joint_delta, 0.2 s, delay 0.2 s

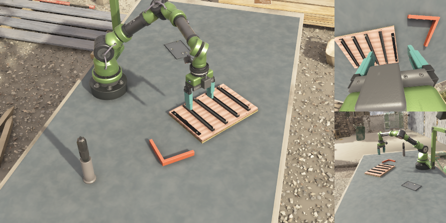R joints -22 52 -76 81 22 97 -47, 460 -173 175, 6 -4 -100, -58 -82 0, 94. Camera 716 -1380 1203, -23 71 -66, 96 29 -2

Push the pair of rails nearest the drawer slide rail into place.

R513608555428578487576500
